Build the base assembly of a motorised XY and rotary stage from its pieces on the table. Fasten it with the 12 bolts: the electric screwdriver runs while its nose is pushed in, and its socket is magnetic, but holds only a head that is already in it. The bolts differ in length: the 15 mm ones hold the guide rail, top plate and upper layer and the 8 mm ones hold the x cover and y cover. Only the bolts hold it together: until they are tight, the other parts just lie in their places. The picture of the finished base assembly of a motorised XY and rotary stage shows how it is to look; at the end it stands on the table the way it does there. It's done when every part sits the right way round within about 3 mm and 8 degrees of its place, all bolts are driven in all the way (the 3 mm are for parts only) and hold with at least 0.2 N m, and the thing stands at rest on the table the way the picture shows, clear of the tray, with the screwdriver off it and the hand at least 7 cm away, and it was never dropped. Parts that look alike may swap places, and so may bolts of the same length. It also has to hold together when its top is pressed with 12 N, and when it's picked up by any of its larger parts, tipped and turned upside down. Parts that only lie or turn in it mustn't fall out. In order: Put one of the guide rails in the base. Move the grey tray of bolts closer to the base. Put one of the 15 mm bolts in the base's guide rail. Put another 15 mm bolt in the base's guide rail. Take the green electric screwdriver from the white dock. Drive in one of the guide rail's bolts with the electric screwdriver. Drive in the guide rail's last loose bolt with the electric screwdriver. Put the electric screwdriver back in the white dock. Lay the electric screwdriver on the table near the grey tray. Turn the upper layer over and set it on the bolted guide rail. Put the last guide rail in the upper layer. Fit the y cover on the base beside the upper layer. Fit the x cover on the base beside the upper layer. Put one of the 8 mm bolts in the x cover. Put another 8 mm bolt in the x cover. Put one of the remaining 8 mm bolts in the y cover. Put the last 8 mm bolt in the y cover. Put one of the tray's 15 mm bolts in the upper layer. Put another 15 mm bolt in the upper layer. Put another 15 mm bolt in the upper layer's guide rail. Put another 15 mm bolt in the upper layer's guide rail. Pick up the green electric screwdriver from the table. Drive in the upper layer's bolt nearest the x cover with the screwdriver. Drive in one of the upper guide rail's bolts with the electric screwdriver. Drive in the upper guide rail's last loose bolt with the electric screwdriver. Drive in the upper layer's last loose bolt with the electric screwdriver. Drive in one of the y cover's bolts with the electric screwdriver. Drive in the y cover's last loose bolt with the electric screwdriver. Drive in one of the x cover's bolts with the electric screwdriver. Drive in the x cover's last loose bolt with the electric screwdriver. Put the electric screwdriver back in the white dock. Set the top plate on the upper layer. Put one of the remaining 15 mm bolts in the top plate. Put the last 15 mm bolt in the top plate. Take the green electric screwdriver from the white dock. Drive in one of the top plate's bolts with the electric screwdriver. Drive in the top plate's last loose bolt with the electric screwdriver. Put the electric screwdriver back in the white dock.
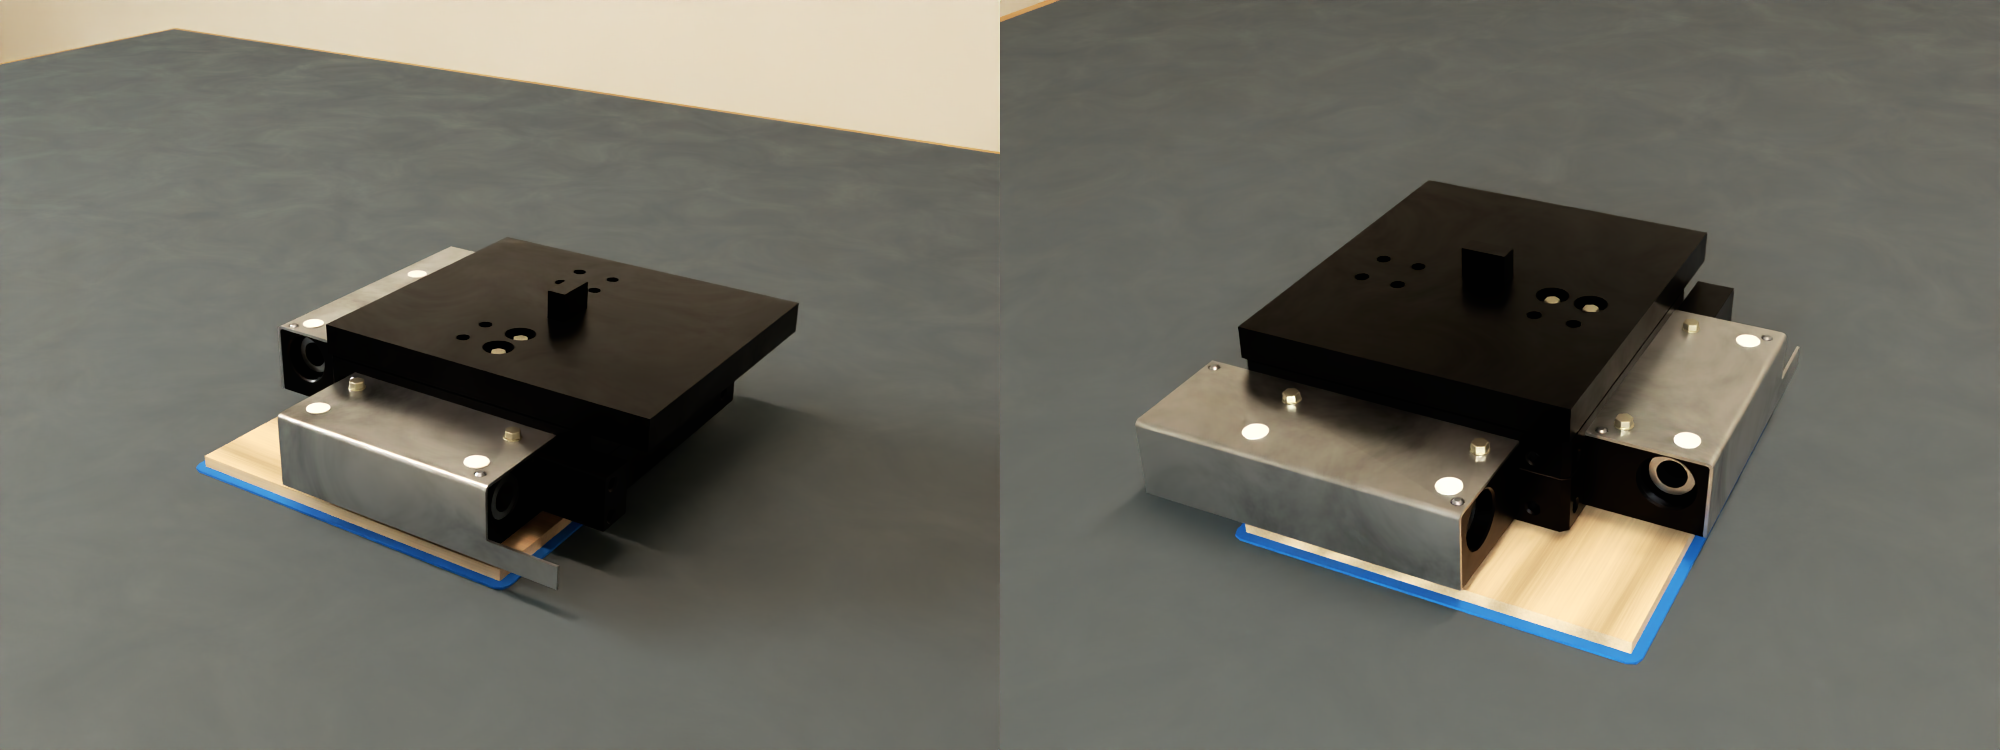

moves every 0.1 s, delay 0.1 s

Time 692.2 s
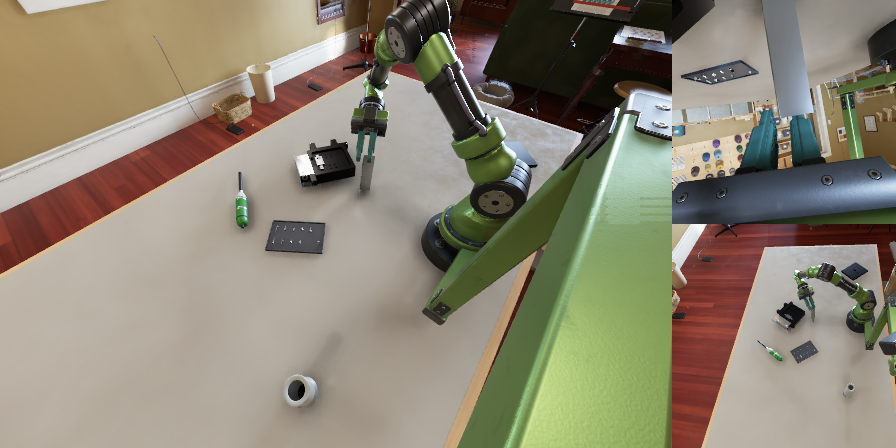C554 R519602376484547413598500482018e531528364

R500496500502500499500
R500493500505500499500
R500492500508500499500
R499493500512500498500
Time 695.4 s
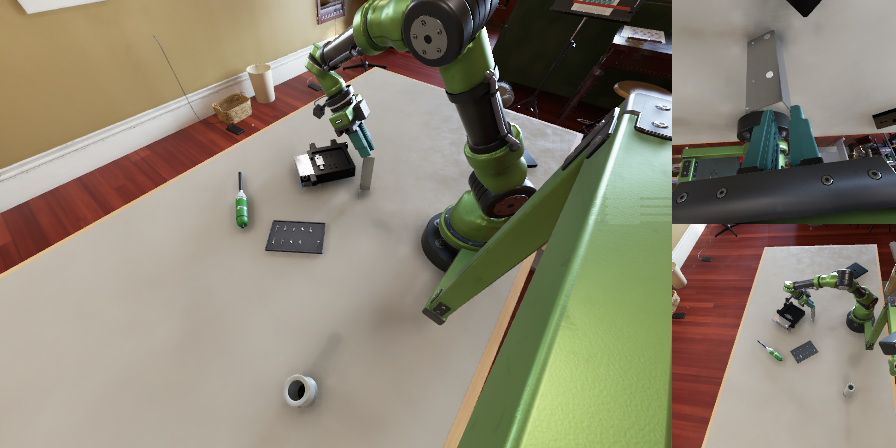C554 R522599380551584480537500593016e532517333

R501502502500488499500
R500501501500491500500
R500500501500495500500
R500500500
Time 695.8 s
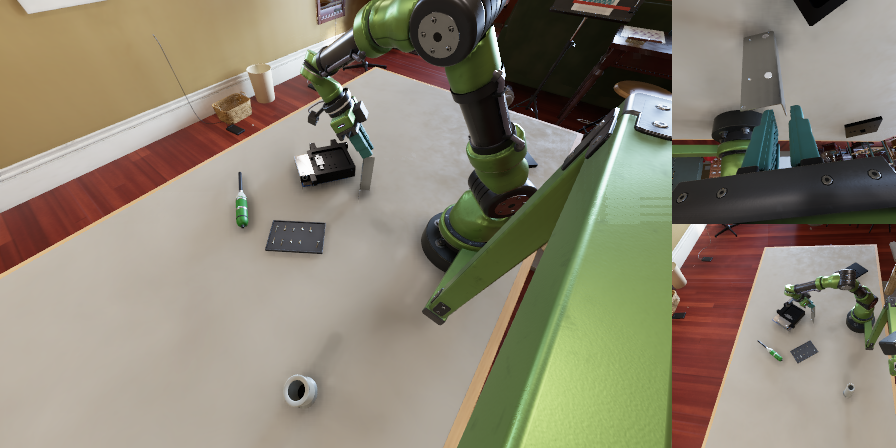C554 R523599380555583490518500598016e533517330

hold
hold
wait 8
R500501500
R501502500500499500500
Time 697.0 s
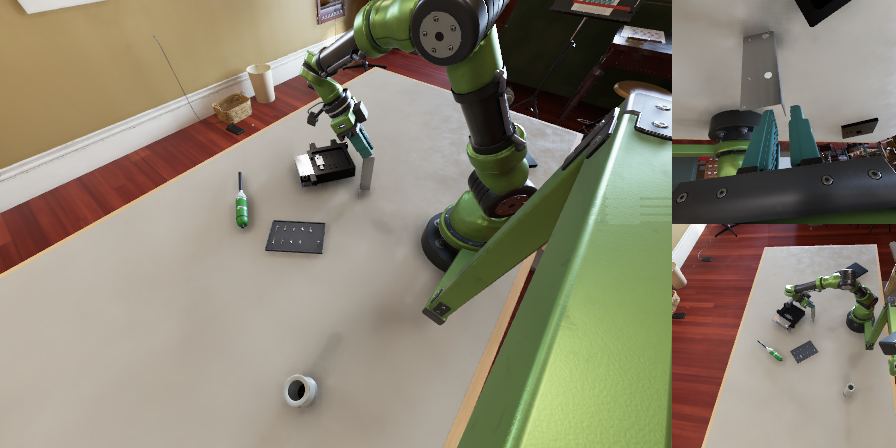C554 R523599380555583490518500598016e533517330

R503505500
R506508499
R507509499499500500500
R505508500
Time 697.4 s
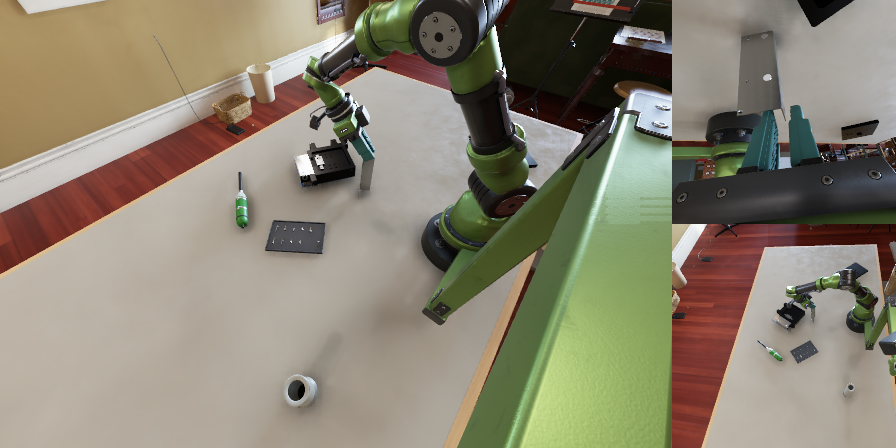C554 R524602380555583491517500599016e533517330

R504507499
R503504499
R502501500500500500484
hold
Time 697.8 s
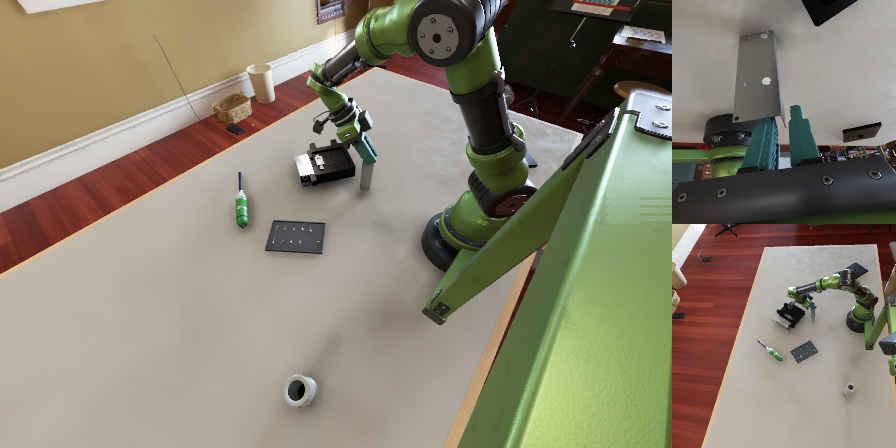C554 R526604380555583490517501599016e532517331

R500500500
hold
hold
hold
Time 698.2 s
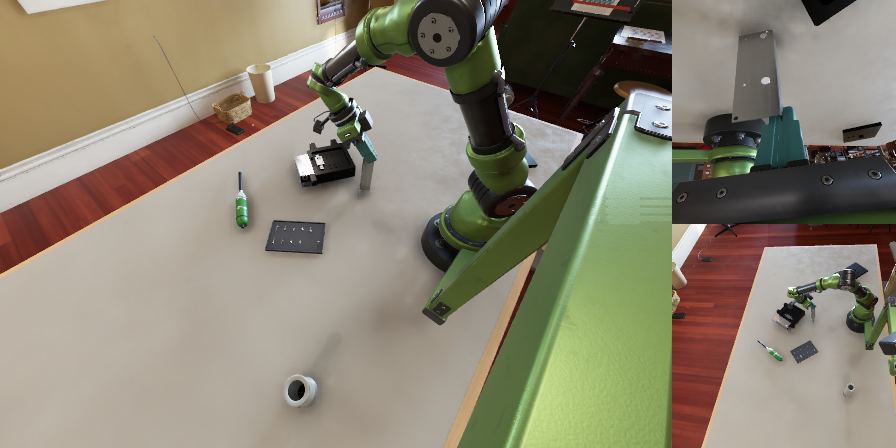C554 R526604380555583490517501599001e532517331

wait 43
R500498500
R500495500
R500488501
R500480501500500501500
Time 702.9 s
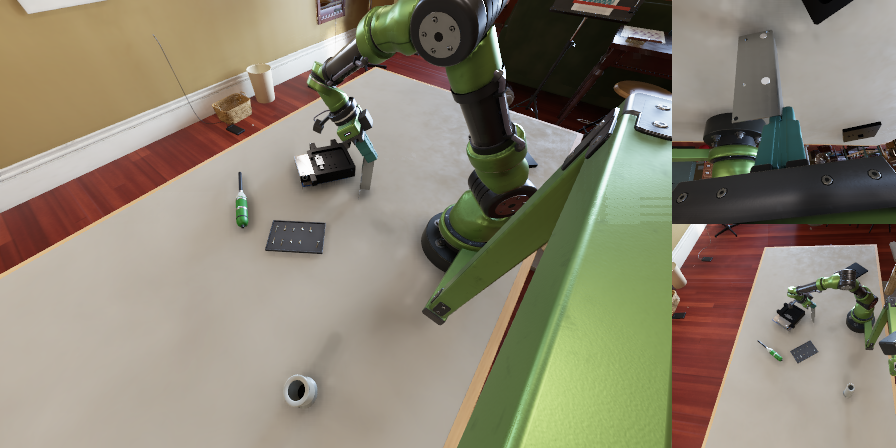C554 R526603380555583490517500599000e533516331

R498473504500499503500
R497469508499499506500
R496472512497499509500
R495479516497498513500
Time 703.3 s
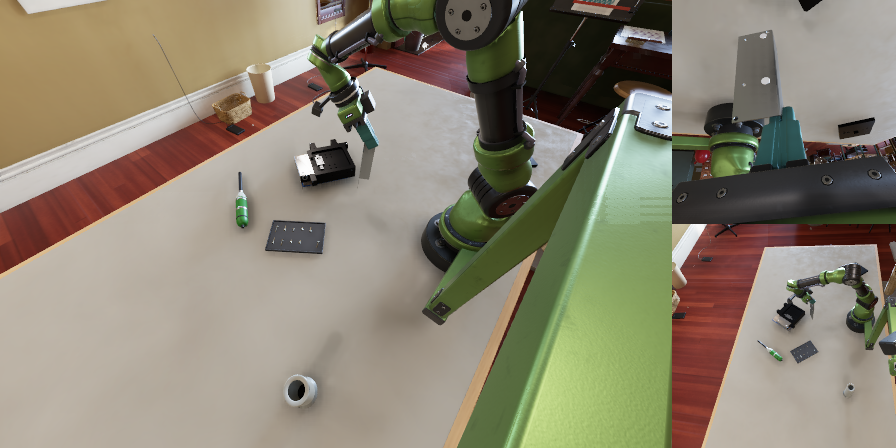C554 R525592382551586490516502599000e540512331

R493489519497497515500
R493497520497496516500
R492502520497496517500
R492504520497497518500
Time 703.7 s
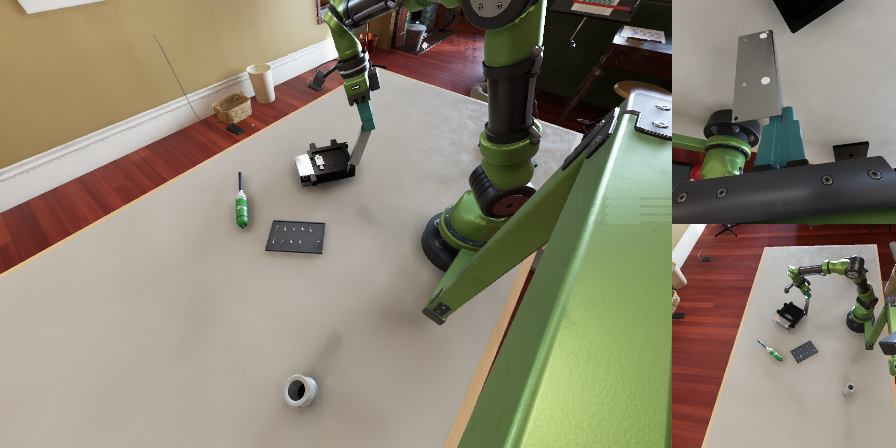C554 R523587390531594488510510599000e546509335

R492505521497497518500
R492505522498496518500
R492506522498496518500
R492507521498496518500
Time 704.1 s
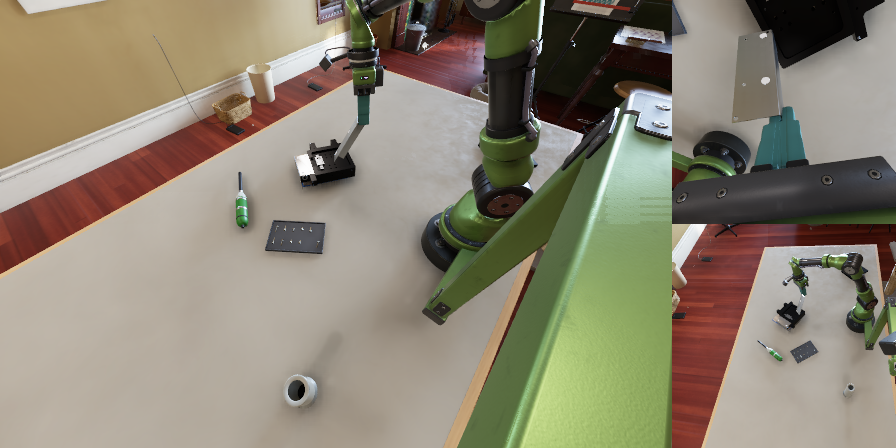C554 R519589399506599484502516599000e547509341

R492507521499496518500
R492507521499497517500
R492508521499497517500
R493509521500497518500
